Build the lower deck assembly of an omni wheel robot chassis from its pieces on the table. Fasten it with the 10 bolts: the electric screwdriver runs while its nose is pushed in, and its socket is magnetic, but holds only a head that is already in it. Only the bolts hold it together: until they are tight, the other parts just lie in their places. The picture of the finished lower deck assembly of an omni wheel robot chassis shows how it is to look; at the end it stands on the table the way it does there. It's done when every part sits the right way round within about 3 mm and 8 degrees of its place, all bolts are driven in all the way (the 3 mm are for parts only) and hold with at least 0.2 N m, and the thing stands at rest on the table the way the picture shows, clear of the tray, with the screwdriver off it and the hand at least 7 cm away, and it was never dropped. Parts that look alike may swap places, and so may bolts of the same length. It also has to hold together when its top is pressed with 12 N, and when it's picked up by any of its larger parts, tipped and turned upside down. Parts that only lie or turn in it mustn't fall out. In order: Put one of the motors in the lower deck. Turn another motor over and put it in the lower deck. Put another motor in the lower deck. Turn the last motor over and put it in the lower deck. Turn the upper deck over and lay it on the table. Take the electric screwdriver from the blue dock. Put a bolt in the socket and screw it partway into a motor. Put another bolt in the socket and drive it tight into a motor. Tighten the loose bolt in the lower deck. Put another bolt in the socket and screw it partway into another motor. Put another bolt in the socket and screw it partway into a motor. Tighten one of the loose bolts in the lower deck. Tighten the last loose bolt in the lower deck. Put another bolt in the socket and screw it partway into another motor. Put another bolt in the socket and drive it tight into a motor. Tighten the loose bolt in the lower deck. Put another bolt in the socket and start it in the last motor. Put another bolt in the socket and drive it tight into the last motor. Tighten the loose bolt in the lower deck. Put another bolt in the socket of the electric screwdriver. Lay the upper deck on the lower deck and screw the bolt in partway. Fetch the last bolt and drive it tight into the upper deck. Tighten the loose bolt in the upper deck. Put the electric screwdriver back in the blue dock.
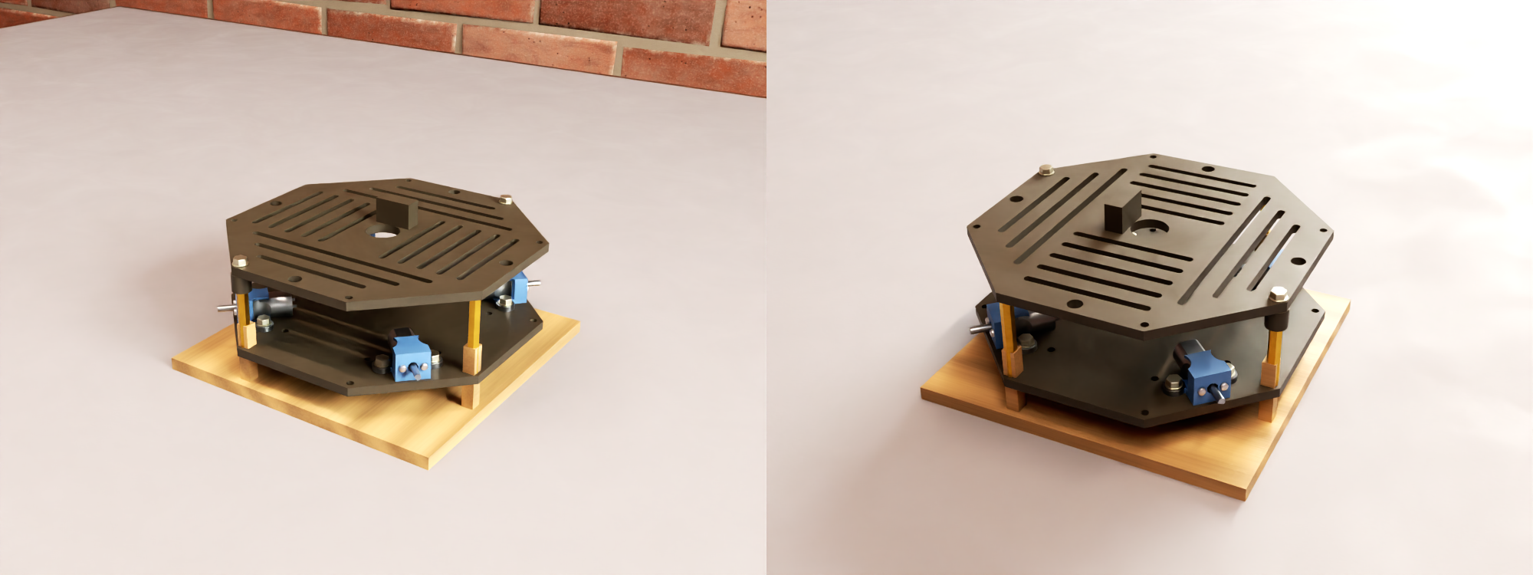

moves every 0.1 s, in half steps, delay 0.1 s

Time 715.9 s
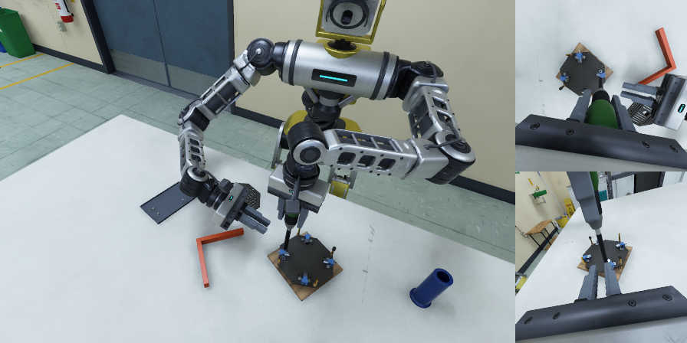C543 R514642350586538465462500407013e455622441 L526625343499600499413500549036e597582351

L499504502
L499506502
L500506500
L500504500
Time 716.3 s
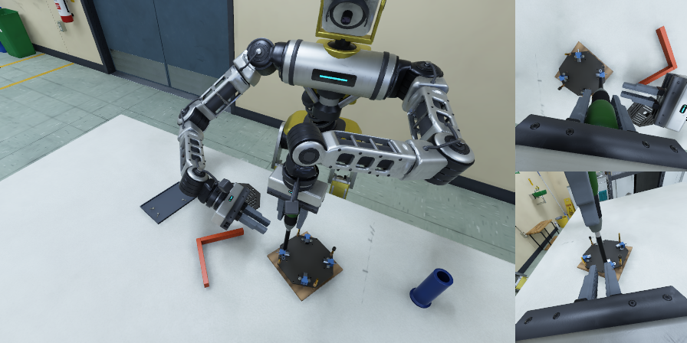C543 R514642350586538465462500407013e455622441 L526626344499600499413500549036e597583351

L500502500
L500502500
hold
L500500500
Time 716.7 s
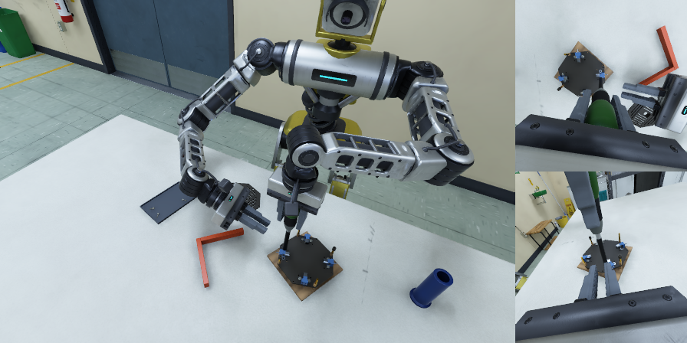C543 R514642350586538465462500407013e455622441 L526627343499600499413500549036e597583351

L500502500
hold
L500502500
L500500500
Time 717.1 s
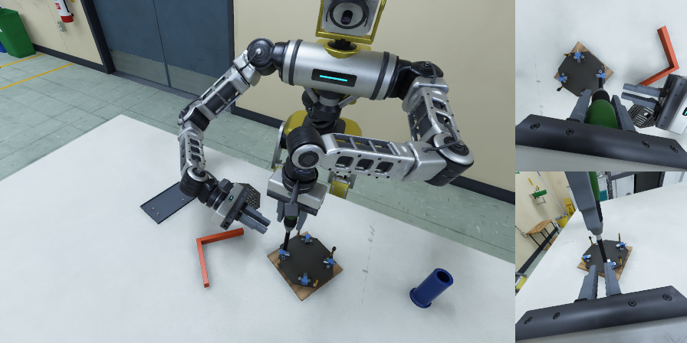C543 R514642350586538465462500407013e455622441 L526627343499600499413500549036e597584351

hold
hold
Le503490499
hold
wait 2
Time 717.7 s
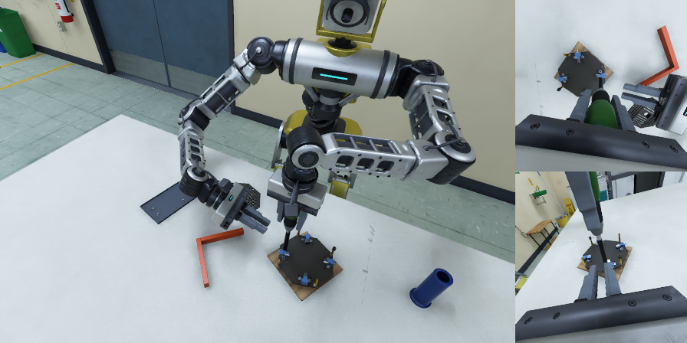C543 R514642350586538465462500407013e455621441 L526627343499600499413500549036e598582351

hold
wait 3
R497498501
R493488503 L500502500
R487476506499500502500
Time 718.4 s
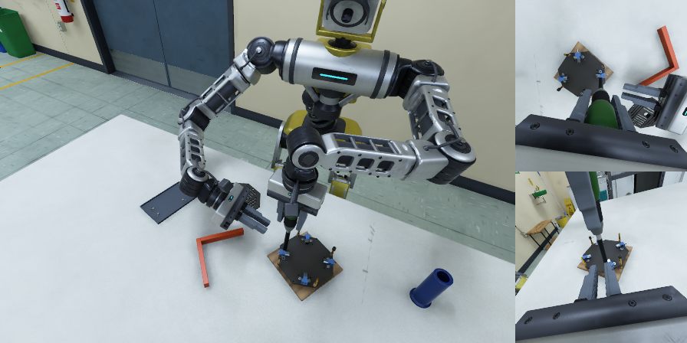C543 R514642350586538465462500407013e455621441 L526627343499600499413500549036e598582351

R476468509500498512500 L500506500
R464466513501496522497 L499508502
R452478518501496526508 L499508502
R440496522501494529500 L500508500
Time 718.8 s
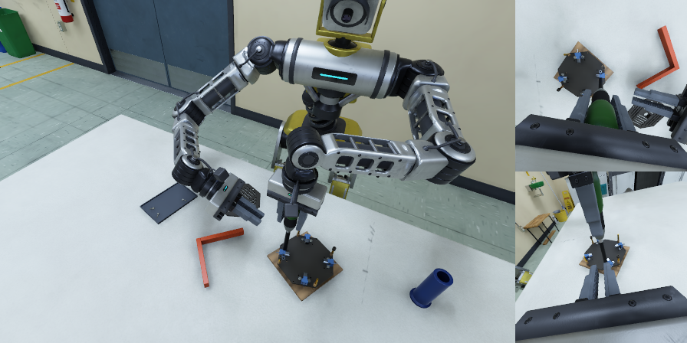C543 R509636353582546466463497407010e451616442 L526628343499600499413500549036e598583351

R432510524500494531500 L500508500
R429518525500492531500 L500508500
R429520525502492532500
R427520524504492533500 L500508500
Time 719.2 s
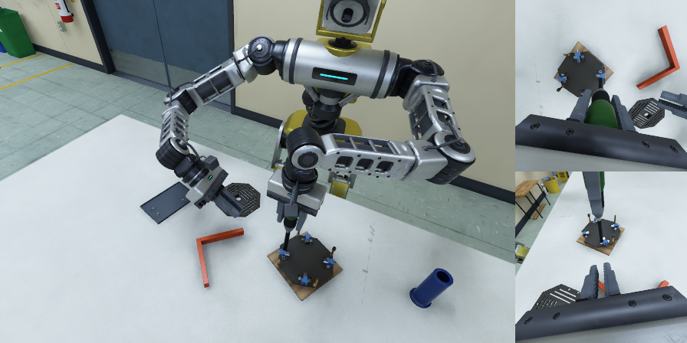C543 R494637358571563470469489405011e445608446 L526628343499600499413500549036e598583351

R426518526505490531503
R426520526505490531500
R426518526504490533497 L500508500
R426518526504490533500
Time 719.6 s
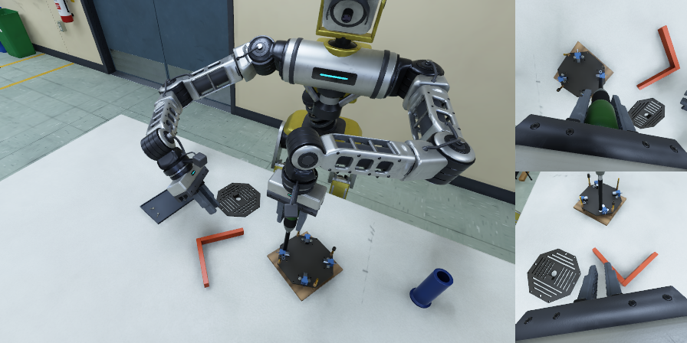C543 R478641364556580476479486403014e442602449 L526628343499600499413500549036e598583351

R426518526507490532500
R425518527508490530500
R424516526508488530500
R425516527508488530500
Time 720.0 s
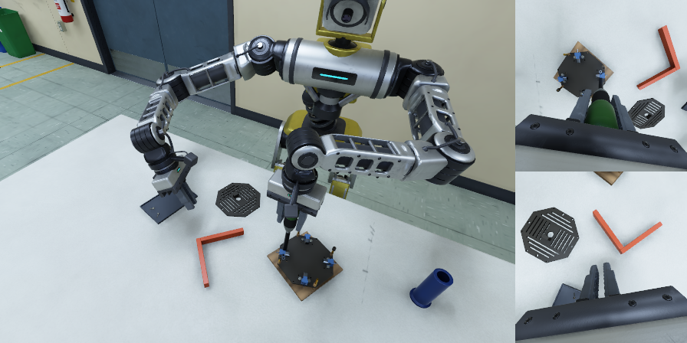C543 R461645370536592483490486401010e440598451 L526628343499600499413500549036e598583351

R426516526508488530503
R425516527509488528500
R426516526509488528497
R427516524510490527500
